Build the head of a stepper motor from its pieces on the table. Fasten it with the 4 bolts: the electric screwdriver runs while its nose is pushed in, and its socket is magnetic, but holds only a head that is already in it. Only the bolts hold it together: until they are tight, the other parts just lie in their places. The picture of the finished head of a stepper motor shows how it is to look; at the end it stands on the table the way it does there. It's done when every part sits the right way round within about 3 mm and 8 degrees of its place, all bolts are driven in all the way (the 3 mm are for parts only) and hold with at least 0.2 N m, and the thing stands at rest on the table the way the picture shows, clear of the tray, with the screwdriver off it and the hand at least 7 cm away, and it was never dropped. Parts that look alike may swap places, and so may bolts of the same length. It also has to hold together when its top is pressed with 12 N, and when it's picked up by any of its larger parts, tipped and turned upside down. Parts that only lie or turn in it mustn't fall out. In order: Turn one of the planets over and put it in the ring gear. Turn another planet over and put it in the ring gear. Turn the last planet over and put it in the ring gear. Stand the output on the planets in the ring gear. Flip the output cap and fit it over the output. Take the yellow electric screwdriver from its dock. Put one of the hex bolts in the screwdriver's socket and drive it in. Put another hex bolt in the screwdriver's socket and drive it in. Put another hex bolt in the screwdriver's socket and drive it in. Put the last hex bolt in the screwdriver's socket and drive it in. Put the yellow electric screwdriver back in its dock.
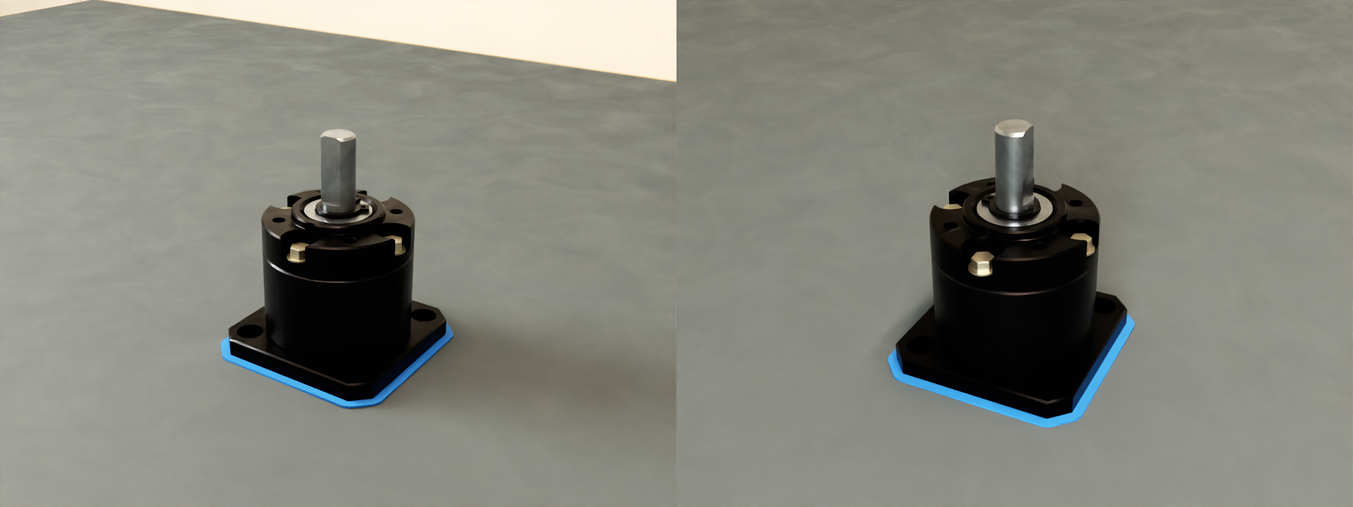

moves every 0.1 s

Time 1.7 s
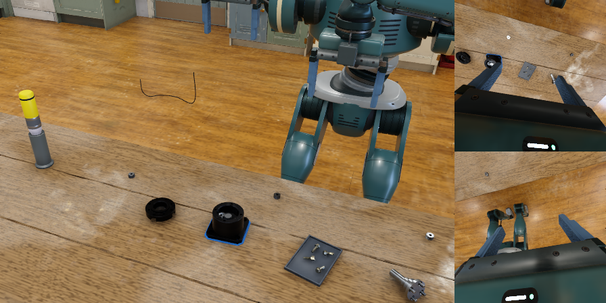C534 R503588511501600499407501537110e475540580 L557596442501600500593500463111e631557447

hold
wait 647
B502498500
B505493500
B510486500
B515480500
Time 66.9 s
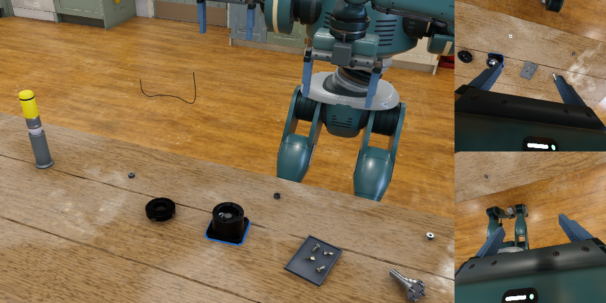C534 R499587510500600499407501537110e472540579 L553596441500600500593500463111e628557446

B519474499
B522470499
B525467500
B526465500
B527464499
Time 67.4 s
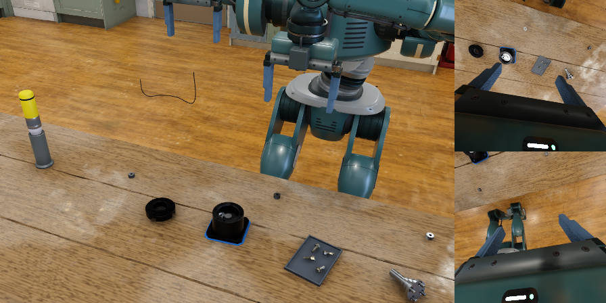C534 R479587504500600500407501537110e453540574 L532596436501600500593500463111e609557441

B527463499
B527464500
B525466500
B523469499
B520474499
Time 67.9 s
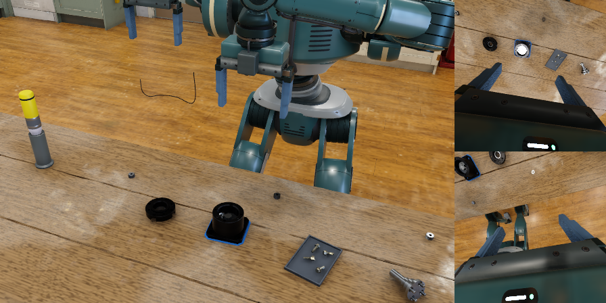C534 R457588499501600499407501537110e431540569 L510596431501600500593499462111e586557435

B516479500
B511485500
B507490500
hold
hold
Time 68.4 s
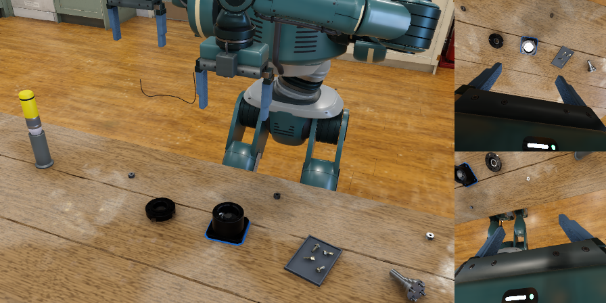C534 R450588497501600499407501537110e422540567 L503596429501600500593499462111e577557433

hold
hold
hold
hold
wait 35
R499500500
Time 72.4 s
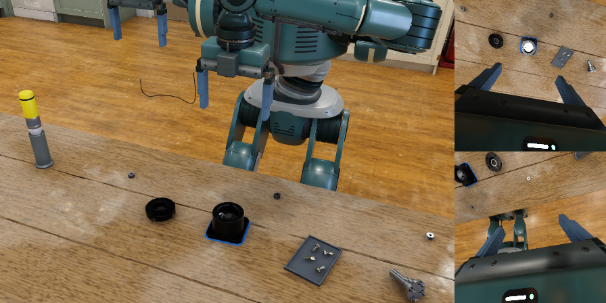C534 R450588497501600499407501537110e422540567 L504596429501600500593500462111e578557433

R497500501499502499500
R494500501499503499500e499505506
R492500502498504498500
R490500502497505498500e499508510
R488500503497506497500
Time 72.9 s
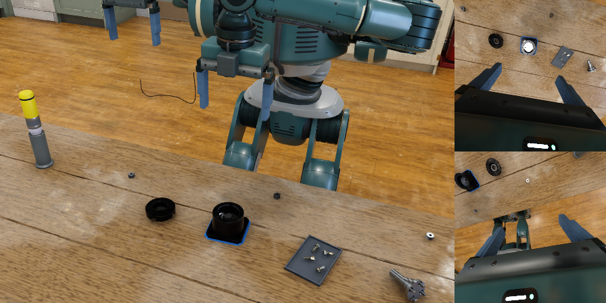C534 R446588498503600496410505543110e422544570 L504596429501600500593500462111e578557433

R487501503497507496500e498512513
R486503503497507495500e498516513
R486504502496507495500e497519513
R486506502496508494500e495523512
R486507501496507493500e495525510
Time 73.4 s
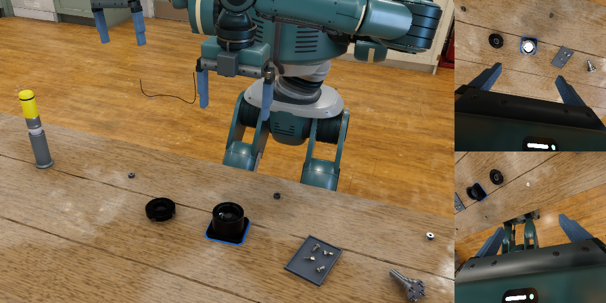C534 R439590499513598488418517554110e420553577 L504596429501600500593500462111e578556433

R487510500496506492500e495528507
R490511497496505492500
R492512494497505492500
R495514492498503492500e493527495
R498515489498501492500e493527491
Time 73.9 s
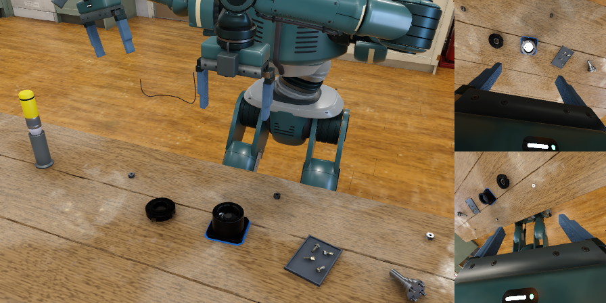C534 R435596497526595481426532559110e416569577 L504596429501600500593500462111e578557433

R502514485498500493500e492528485
R504514482499499494500e492527480
R507513479499497495500e492522476
R510512477500495496500e493517473 Le500502500
R513509476501494498500e493513469
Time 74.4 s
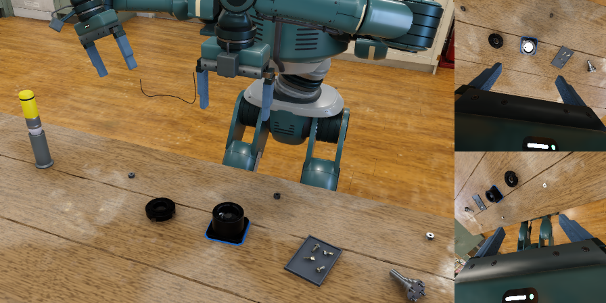C534 R438603487536591481427540555110e413581567 L504597429501600500593499462111e578556433

R514506474502493499500e493508464
R516504473502493501500e495501463
R515505476502493503500e497498466
R515502478502493505500e498493467
R513501479502493507500e499489468
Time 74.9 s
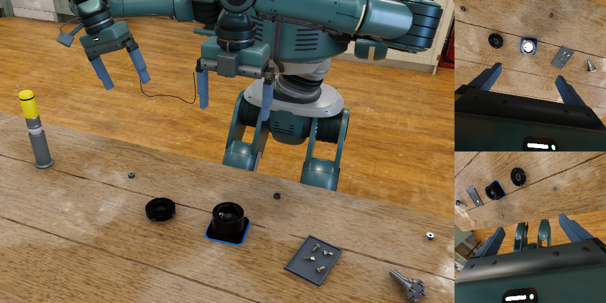C534 R446605474534594490418534546110e410582548 L504597429501600500593499462111e578556433

R511499481502494508500e501486469
R510498483502495509500e502483472
R508498485502495510500e503481475 Le500501501
R505497487502496510500e504481478
R503496488502497510500e505481480
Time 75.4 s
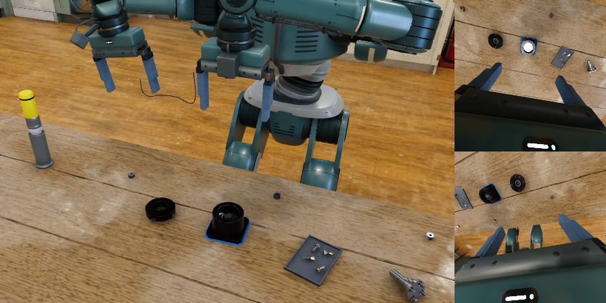C534 R450604466519598496410519540110e412574534 L504597429501600501593499462111e578557433

R502494490502497509500e506479483
R501496492502498509500e506483487
R499495493501499508500e505484489
R499496495500499507500
R499497496500499505500e503489494
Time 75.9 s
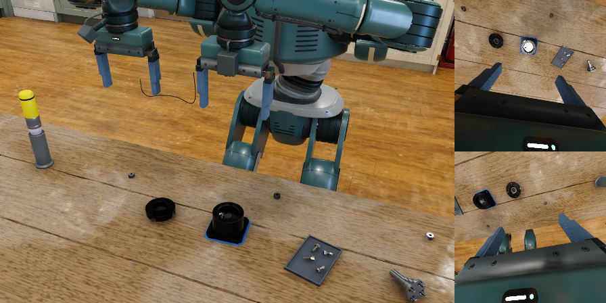C534 R450601462503600499407503537110e414565527 L504596429501600500593500462111e578556433

R499499497501500504500
hold
R500499500500500501500
hold
hold
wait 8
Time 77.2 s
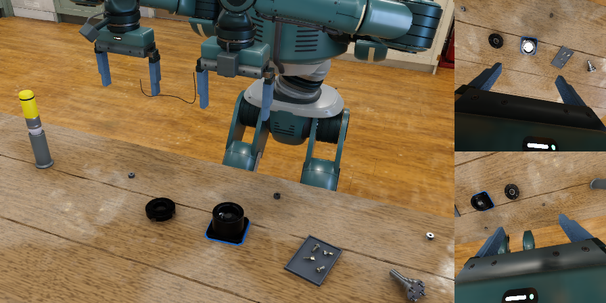C534 R450601461500600499407500537110e415563526 L504596429501600500593500462111e578556433

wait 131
R500500500500500500460
R499503501500501500460
R499506502500504500460
R497513504500508500460
R496520505500512500460
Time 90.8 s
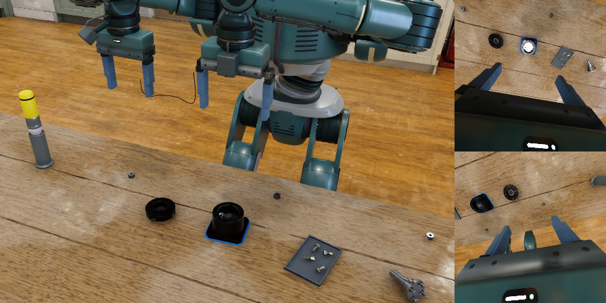C534 R449603462500600499409500542079e414564527 L504596429501600500593500462111e578556433

R494526507500516500460
R493528509500519500460
R493529509500520500463e496508514
R493530509500520500500
R493530508500520500500
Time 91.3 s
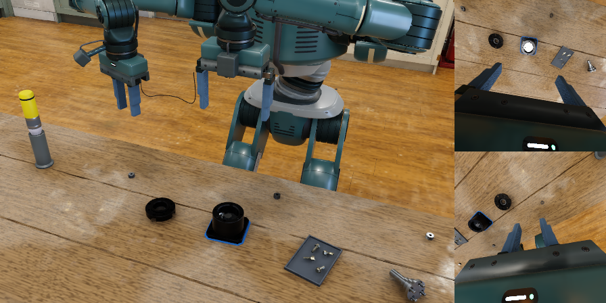C534 R446618466500600500428500569034e412569533 L504597429501600500593500462111e578557433

R493531508500520500500
R492530508500520500500
R492530509500520500500
R493529508499520500500
R494529507499520500500
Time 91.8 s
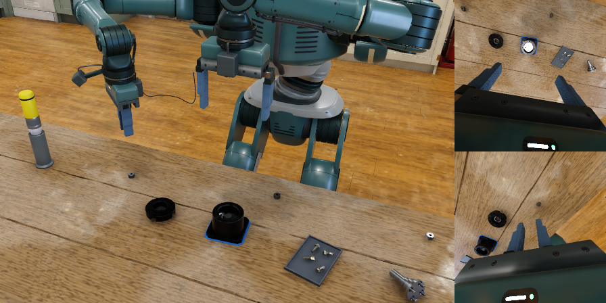C534 R442634471500600499458501591024e411575539 L504596429501600500593500462111e578557433

R494529507500520500500
R494530508500520500500
R493530509500520500500
R492530510500519500500e499505508
R493530509500519500500
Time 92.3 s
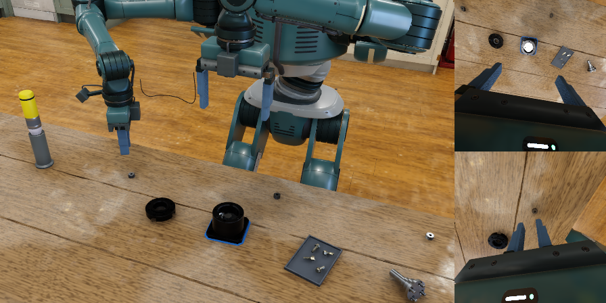C534 R438650475500600500493500600024e410580543 L504596429501600500593500462111e578557433

R494530507500518500500
R496529506500515500500
R497526505500510500500
R499520503499506500500
R500513501
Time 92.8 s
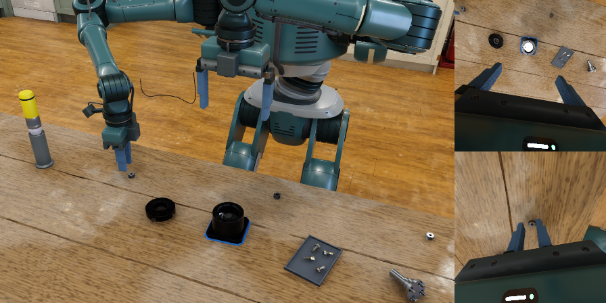C534 R436663478500600500516501599024e410583544 L504596429501600500593500462111e578557433

R500507500
hold
hold
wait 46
R500501501
R500504501
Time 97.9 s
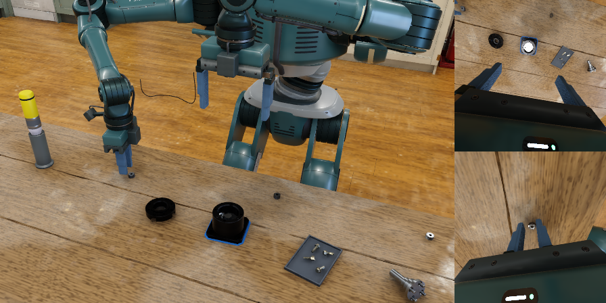C534 R436665478500600499516501599024e411584544 L504596429501600500593500462111e578557433

R500508501
R500510501
R500510500
R500508500
R500505500
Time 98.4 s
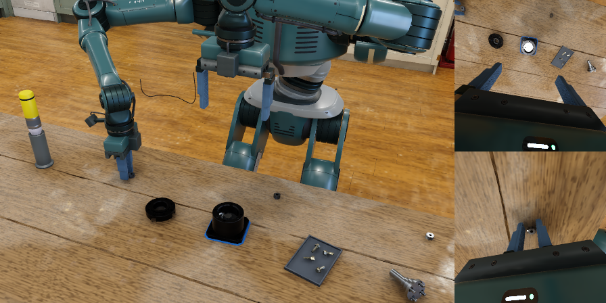C534 R436670478500600499517501599024e411585543 L504596429501600500593500462111e578557433

hold
hold
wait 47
R500500500501500500484 L500500500500499501460
L501501501501498502460
L502503502502495504460
